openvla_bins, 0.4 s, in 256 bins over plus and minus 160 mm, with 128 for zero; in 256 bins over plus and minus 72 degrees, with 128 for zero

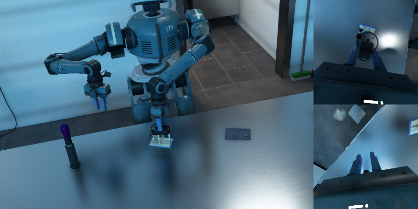R -258 13 1805, 10 84 54, 93 11 -35, 26. L 23 93 1762, 11 84 54, 30 -54 79, 41. Base. Camera 1130, -10 -84 -54

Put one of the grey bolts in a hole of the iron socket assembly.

128 128 128 128 128 128 60 125 110 116 128 128 128 161 128 128 128
